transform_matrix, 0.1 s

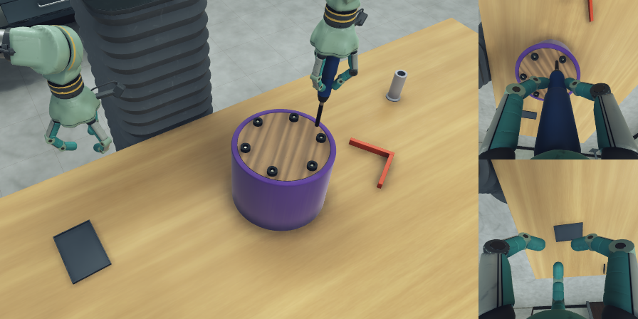R 427 -287 288, 0 0 -100, 82 -58 0, 44, tips 0 -30 133, 26 15 133, -26 15 132. L 588 207 362, 0 -1 -100, 71 71 -1, 22, tips 0 19 147, 19 -13 147, -13 -7 146. Base. Camera 1130 -341 973, -56 34 -76, 51 86 0
right matrix: 0.578 0.816 0.001 0.427 0.816 -0.578 -0.004 -0.287 -0.003 0.003 -1.000 0.288; gripper: 0.044; thumb: 0.000 -0.030 0.133; index: 0.026 0.015 0.133; middle: -0.026 0.015 0.132
left matrix: -0.708 0.706 0.002 0.588 0.706 0.708 -0.010 0.207 -0.008 -0.005 -1.000 0.362; gripper: 0.022; thumb: 0.000 0.019 0.147; index: 0.019 -0.013 0.147; middle: -0.013 -0.007 0.146
base: 0.000 0.000 0.000

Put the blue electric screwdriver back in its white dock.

right matrix: 0.578 0.816 0.000 0.428 0.816 -0.578 -0.004 -0.287 -0.004 0.002 -1.000 0.287
left matrix: -0.709 0.705 -0.002 0.582 0.705 0.709 -0.009 0.205 -0.005 -0.008 -1.000 0.370; gripper: 0.007; thumb: 0.000 -0.007 0.132; index: -0.012 0.007 0.125; middle: 0.016 0.009 0.124
